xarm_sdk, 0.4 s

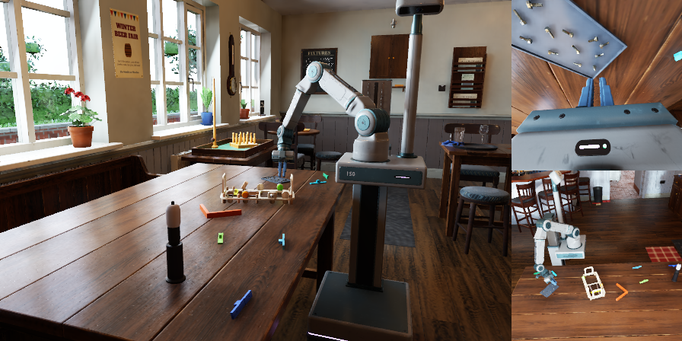R -83 -432 44, 42 5 -91, -11 99 0, 10. Base. Camera 1773 89 444, -92 -33 -19, -34 94 0
arm.set_servo_cartesian([-83.2, -432.1, 44.4, 179.9, 25.1, -173.8])
arm.set_gripper_position(78)
base.move(0.0, 0.0, 0.0)

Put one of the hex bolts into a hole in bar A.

arm.set_servo_cartesian([-92.3, -433.3, 37.5, 180.1, 42.3, -170.2])
base.move(-0.1, 0.0, 0.0)
